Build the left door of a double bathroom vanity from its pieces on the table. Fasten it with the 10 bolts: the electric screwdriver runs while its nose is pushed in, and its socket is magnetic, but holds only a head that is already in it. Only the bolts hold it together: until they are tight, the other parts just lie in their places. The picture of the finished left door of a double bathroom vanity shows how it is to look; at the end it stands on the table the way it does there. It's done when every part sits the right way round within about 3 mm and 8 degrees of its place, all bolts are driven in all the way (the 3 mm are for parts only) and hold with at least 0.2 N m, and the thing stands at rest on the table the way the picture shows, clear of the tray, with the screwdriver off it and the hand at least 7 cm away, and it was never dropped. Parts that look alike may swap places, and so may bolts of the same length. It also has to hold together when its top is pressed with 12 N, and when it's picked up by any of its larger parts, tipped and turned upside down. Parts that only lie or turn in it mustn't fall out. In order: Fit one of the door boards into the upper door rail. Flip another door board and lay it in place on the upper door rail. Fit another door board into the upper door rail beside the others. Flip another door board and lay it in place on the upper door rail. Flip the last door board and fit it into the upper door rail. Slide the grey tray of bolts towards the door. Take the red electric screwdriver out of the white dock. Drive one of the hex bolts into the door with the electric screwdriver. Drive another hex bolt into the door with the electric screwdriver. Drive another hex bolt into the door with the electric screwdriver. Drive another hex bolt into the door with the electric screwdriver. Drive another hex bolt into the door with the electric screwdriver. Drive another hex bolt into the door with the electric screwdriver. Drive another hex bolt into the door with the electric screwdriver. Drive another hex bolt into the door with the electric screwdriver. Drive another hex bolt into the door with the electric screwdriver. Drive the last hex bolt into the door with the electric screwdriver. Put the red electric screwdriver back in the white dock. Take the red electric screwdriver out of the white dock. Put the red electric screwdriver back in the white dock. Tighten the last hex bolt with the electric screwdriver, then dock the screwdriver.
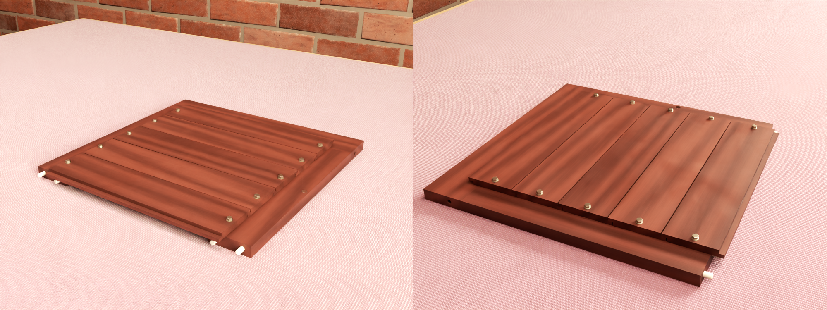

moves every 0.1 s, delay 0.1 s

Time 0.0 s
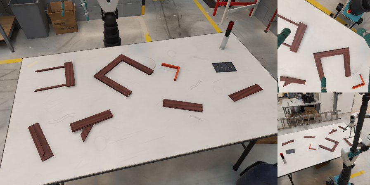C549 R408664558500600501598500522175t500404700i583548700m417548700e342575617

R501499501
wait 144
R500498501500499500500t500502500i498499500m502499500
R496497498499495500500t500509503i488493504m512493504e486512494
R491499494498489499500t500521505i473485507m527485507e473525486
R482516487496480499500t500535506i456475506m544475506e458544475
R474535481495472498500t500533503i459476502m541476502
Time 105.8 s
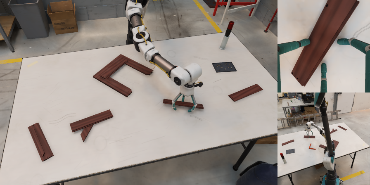C549 R565751444501600502482503402078t500454700i539522700m461523700e505679509

hold
hold
hold
hold
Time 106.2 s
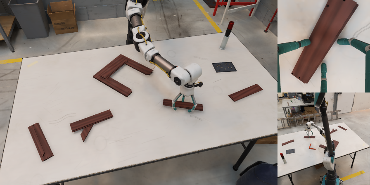C549 R565751444501600502482503402077t500456699i539522700m461523700e505679509

Rt500501501
hold
Rt500501501
hold
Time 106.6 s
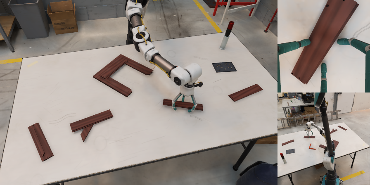C549 R565751444501600502482503402077t500455699i539522700m461523700e505679509

hold
hold
Rt500500501
hold
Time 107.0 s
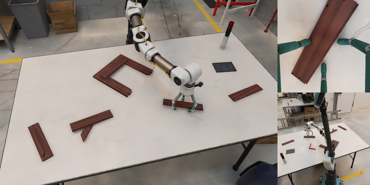C549 R565751444501600502482503402077t500455700i539522700m461523700e505679509

hold
Rt500501500
R499501503
R499501504i498499500m501499500
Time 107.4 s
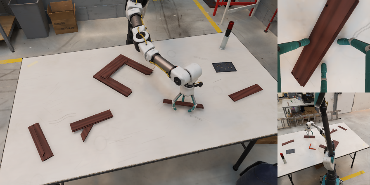C549 R566751444501600502482503402078t500454700i539522700m461523700e505679509

R499501505t500508499i491495499m509495499
R499500505i490494498m510494498
R499499505t500507499i493496499
R499499505
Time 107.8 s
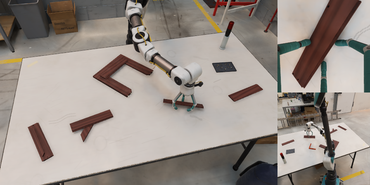C549 R566751445501600502482502402064t500458699i531518699m468519699e504679509

R499500505t500510499i493496499m507496499
R499500506t500511499i491495499m509495499
R500499507500500500500t500512499i490494499m510494499
R500498508i496497500m504497500
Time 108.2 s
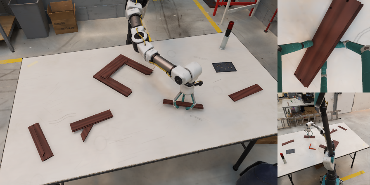C549 R566751446501600502482502402047t500466698i524514698m476514697e502679509

R500497509499500500500t500506500i496497500m504498500
R500497511498500500500t500505500i497498500m503498500
R500497511496500501500t500503500i499499500m501499500
R501497512494500501500t500499501i503501501m497501502
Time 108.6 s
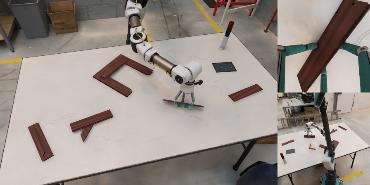C549 R566751448501600501481501402031t500475698i518510697m482510697e500679509

R502496513491500502500t500497502i506503502m494503503
R502496514489500502500t500498501i503502502m497502502
R502496515486500502500t500501500i498499500m502499500
R501496516484500502500t500509498i488493497m512493497
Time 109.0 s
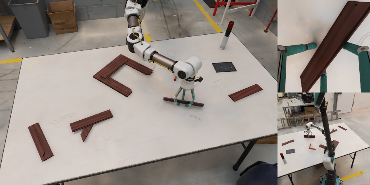C549 R567750451499600493482493402038t500474699i522513699m478512700e494679508

R502496516482500502500t500519494i476486491m524486491
R501496517481500502500t500525491i470482486m531482486
R502497516481500503500t500494503i510505504m490506504
R502497515482500503500t500490505
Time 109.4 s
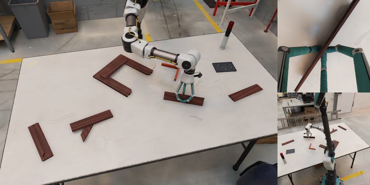C549 R567750454496596474482474405003t500487695i504503694m496503694e488678508

R502497513484500503500t500489505
R501497511486500502500t500497501
R500498508490500502500t500501499i501501500
hold
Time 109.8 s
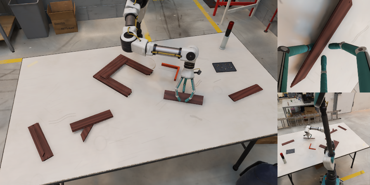C549 R568748457492589455483454413030t500477700i518510699m482511700e486678508

R499498503503500500500
R499497501511500498500t500499500i502501500m498501500
R499497499519500497500t500495500i505503500m495503500
R499498497524500496500t500499500i502501500m498501500
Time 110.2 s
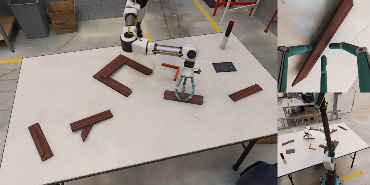C549 R568749458492589456484455412031t500478700i519511699m481511700e486678508

R500500496524500496500t500495500i505503500m495503500
R500501496522500496500t500499500i501501500m499501500
R500501498518500496500t500493500i506504500m494503500
R499501499514500497500t500499500i501501500m499501500
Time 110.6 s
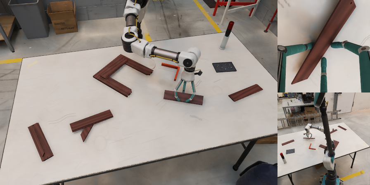C549 R568749458496598480482479404042t500472700i524514699m476514700e489678508

R499500500511500498500t500494500i505503500m495503500
R499500501508500499500t500499500i501500500m499501500
R499501502506500499500t500493500i507503500m494503500
R499500503504500499500t500498500i504501500m498500500
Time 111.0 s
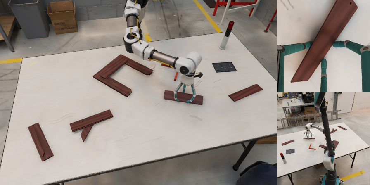C549 R568750458499600494481494402052t500467700i528517699m472517700e492679508

R500500505t500492500i508504500m493503500
R500499506t500496500i505502500m496501500
R501498506501500500500t500491499i509504500m491504500
R500496506t500488499i513506499m486506499
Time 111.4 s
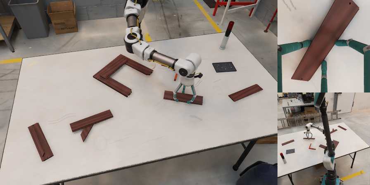C549 R568751459500600498481498402066t500459700i535521699m468520700e492680508

R500488504502500500500t500483499i517508499m481509499
R499480502502500499500t500487500i511507500m484508499
R499479501t500495501i504503501m494504501
Rm500500501
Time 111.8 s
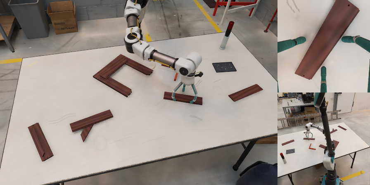C549 R568748461500600499481499402104t500441699i551529699m449529699e492679508

R499493501t500501500
Rm502499500
Rm501500500
hold
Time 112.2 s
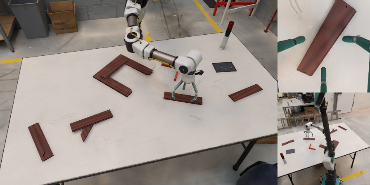C549 R568745461501600500481500402104t500441699i551529700m449529700e492678508

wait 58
R500498501500505499500t500503500i497499500m503499500
R501497502500516497500t500510500i488493500m512493500
R501497502501527495500t500521498i475485497m525485497
R502496502502536493500t500499500i501500500m499500500
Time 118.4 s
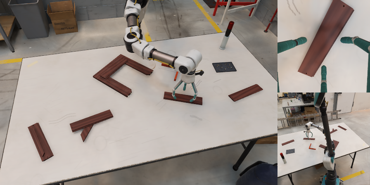C549 R569745461502600500473501404087t500449699i543525700m457525700e492678508

R502496502502540493500t500493501i508505501m491505501
R503495502503542492500t500491501i512507501m488507501
R503495502504542492500t500503500i499500500m501500500
R502495502505542492500t500502500i499500500m501500500
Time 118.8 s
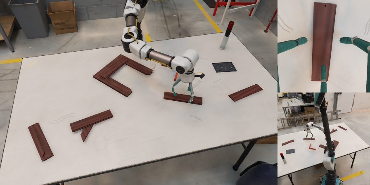C549 R570744461510600500435506424092t500447700i545526700m455526700e488679508

R503496502506542492500
R503496502507542492500t500501500i499499500m501499500
R503496502508542492500t500503500i497498500m503498500
R503496502509542491500t500516498i481489497m519489497
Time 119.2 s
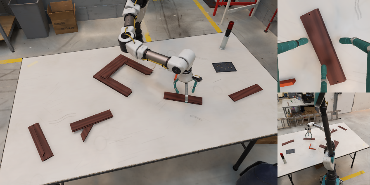C549 R572744461518598499409517463088t500450700i543525700m456525700e483679509

R502496502510541492500t500527495i467481492m533481492
R502496502511539492500t500498500i503501500m497501500
R502496502509532493500i516509503m484509503
R501497501506521496500
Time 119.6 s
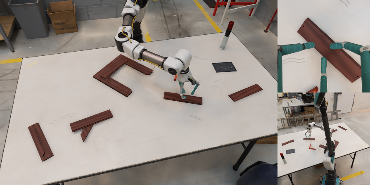C549 R574743462527596500404527508056t500462698i529516698m471516698e479678509

hold
Rm499501500
hold
hold
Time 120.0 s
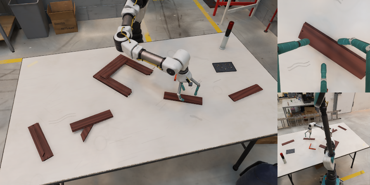C549 R575742462529596499407529522079t500454699i540523699m460523699e477678509

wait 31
R499499502
R500505502
R500511502
R500515501
R500514501
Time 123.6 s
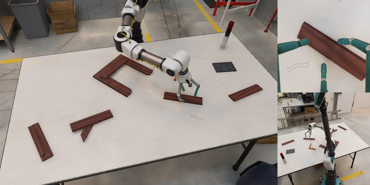C549 R575745462529596499407529522079t500454699i540523699m460523699e477679509

R500512501
R499510502
hold
hold
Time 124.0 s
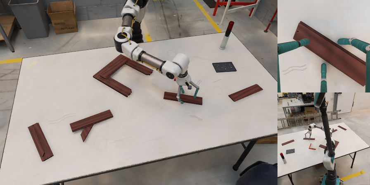C549 R575749462529596499407529521079t500454699i540523699m460523699e477679509

R500500501
R500500501t500501500i499500500
Rt500506500i495498500m505497500
Rt500512500i490495500m510494500
Rt500512500i490494500m510494500
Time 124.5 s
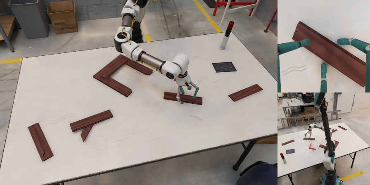C549 R575749461529596499407529522073t500458699i538521699m463522699e477680509

Rt500505499i494497499m506496499
Rt500504499i493496499m508496498
Rt500507499i490495499m511494498
Rt500508499i489494498m511495498
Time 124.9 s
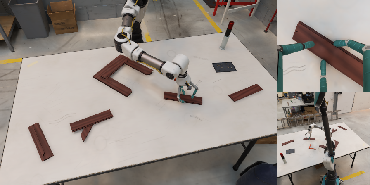C549 R575749462529596499407529522053t500469698i531516699m470516699e477680509

Rt500506499i487494498m513495498
Rt500495502i497502501m502502501
Rt500493502m502503501
Ri496503501m503504501
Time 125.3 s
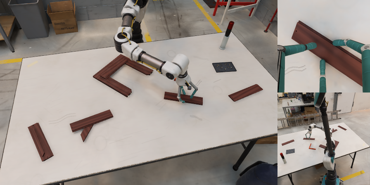C549 R575749462529596499407529522052t500471699i531515700m470514699e477680509

hold
Ri495502499
Ri494502499m504503500
hold
Ri493502499
Rm505503499
Ri492503499m505504499
hold
Ri491502499m506503500
R498498502
R498496502e502497500
R499490502i490502498m507503499
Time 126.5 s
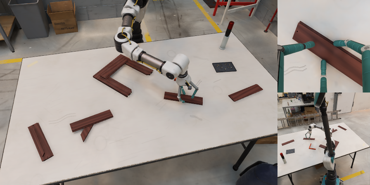C549 R575749462530595499407529521055t500468699i531517700m470517700e477680509

R499483502m508502499
R499475502i491499498m509500498
R500469501i490498498m510498498
R499471501i490497498m510497498
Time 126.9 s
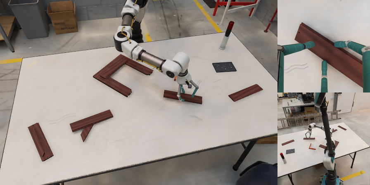C549 R575745462529596499407529522057t500468699i529520700m469520700e477678509

R500479501i490496498m511496498
hold
Ri489496498m512496498
Ri489496498m512496497
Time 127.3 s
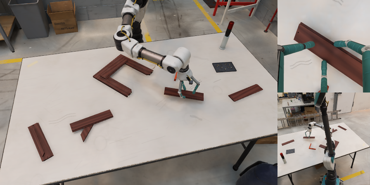C549 R575739462530596499407529522056t500468699i530518700m469519700e477677509

Rm513495497
Ri488496498
Rm513496497
Ri487497497
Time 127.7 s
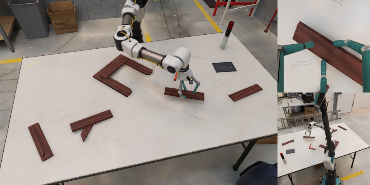C549 R575738462529596499407529522055t500468699i531516700m470517700e478677509

Ri486498497m514496497
hold
Rm515497497
Ri485498497
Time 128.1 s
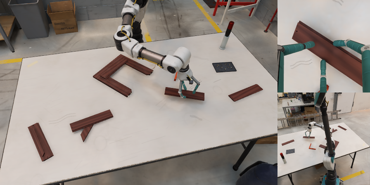C549 R575738462529596499407529522054t500468699i530516700m469516699e478677509

Rm516497497
Ri484498497
Rm517498497
hold
Ri483498497
Rm518497497
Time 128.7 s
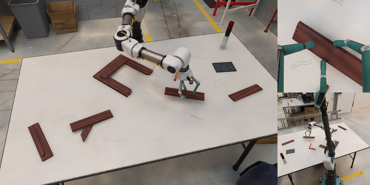C549 R575738462529596499407529522055t500468699i530516700m470516699e478677509

Ri482498497
Rm519497497
Ri481498496
hold
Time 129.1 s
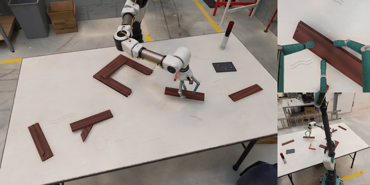C549 R575738462529596499407529522055t500468699i531517700m470516700e478677509

Ri480497496m519498496
Rm520498496
Ri480496495
Ri479496495
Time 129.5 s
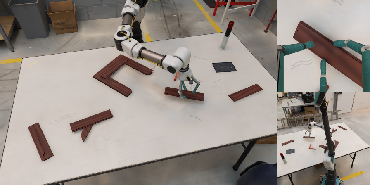C549 R575738462529596499407529522055t500468699i531517700m470516700e478677509

Rm521498495
Ri478496495
hold
Rm522497495
Ri477496494
hold
Ri476495494m523497494
hold
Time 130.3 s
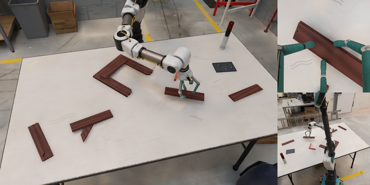C549 R575738462529596499407529522055t500468699i530517700m470517700e478677509

Rm524497494
Ri476495494
Ri475495494m525497494
R499495503500499500500
R499485507499497500500i474495493m525497493
R499477517499493501500m526496493
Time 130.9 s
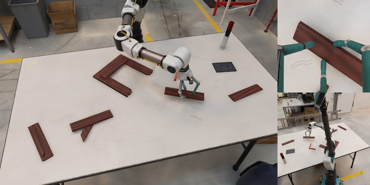C549 R575738462529596500407529521055t500468699i530517700m470517700e478677509

R500478535498485502500
R500485552498477504500m527496493
R501493564498472505500i473495493
R501496569499469505500i473494493
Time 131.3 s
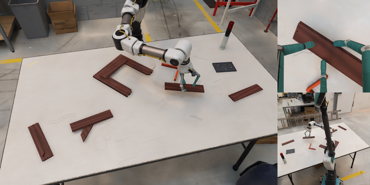C549 R575732475526596503403526500055t500468699i530517700m470517700e475675509

R500497570499469505500i472494493m528496493
R499497571500468504500i472494492
R499498571500468503500m529496492
R499498571501468503500
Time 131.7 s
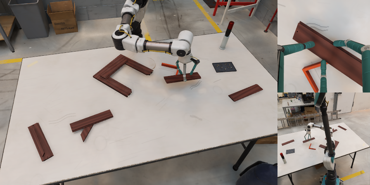C549 R575732495520598509407522471055t500468699i530516700m470517700e475675509

R499499571502468502500i471495492
R499499570502468502500m530496492
R499499570503468501500i470495492
R500498570503468501500e519505498
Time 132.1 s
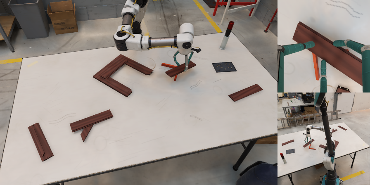C549 R575732521513598517425520437055t500468699i530516700m470517700e479677509

R500499570504469501500m531495492
R500499570504469500500i469495492
R499498570505469499500m532495491
R498498568505470499500
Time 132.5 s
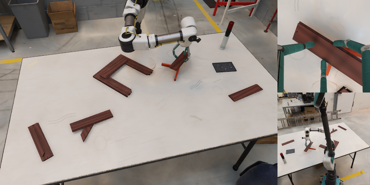C549 R575732540506597523447522418055t500468699i530516700m470517700e484678509

R499498561505473499500i468496491
R500499549505478499500m533495491
R500499531i467496491
hold
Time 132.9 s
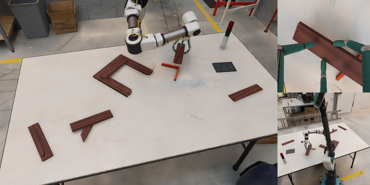C549 R575732559500596529474527408055t500468699i530516700m470517700e494682509

R499499506501498500500m534495490
R499499502i466495491
Rm535494490
hold
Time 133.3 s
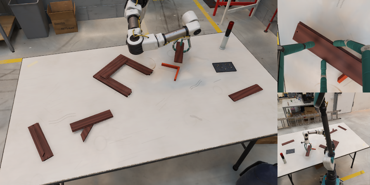C549 R575732561499595530477529407055t500468699i530516700m470517700e496683509

Ri465496490
Rm536494490
B499499499
Ri464496490 B498498497
Rm537494489 B498497496
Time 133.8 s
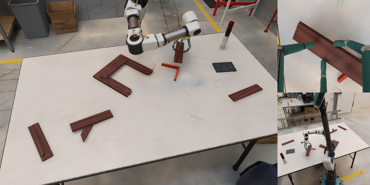C549 R574732561499595530476529407055t500468699i530516700m470517700e495683509

B497496494
Ri463495490 B496495493
Rm538494489 B495494492
Ri463495489 B494494491
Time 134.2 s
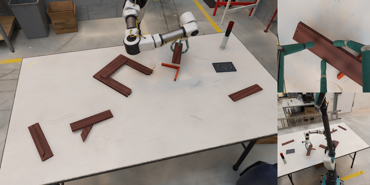C549 R571732559500595530475529408055t500468699i530516700m470517700e491683508

Ri462495489 B493493490
Rm539493488 B493493489
B493492489
Ri461495489 B493492488
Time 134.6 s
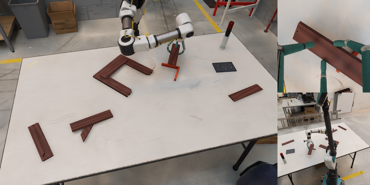C549 R564732555500595530472529408055t500468699i530516700m470517700e483683506

Ri461495488m540493488 B493492488
Ri460495488 B493492487
B492492487
Rm541493488 B492492488
